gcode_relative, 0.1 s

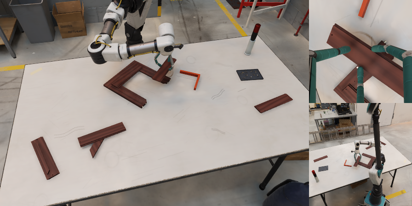R 455 -234 849, -13 27 -95, 14 -95 -29, 55, tips 0 -32 199, 30 18 200, -31 17 200. Base. Camera 1052 -1188 1783, -38 53 -76, 81 59 1

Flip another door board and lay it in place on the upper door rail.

G91 G1 X0.1 Y0.6 Z0.1 A0.0 B0.0 C0.0 S40.4
M100 (base) -2.8 -2.8 -0.4
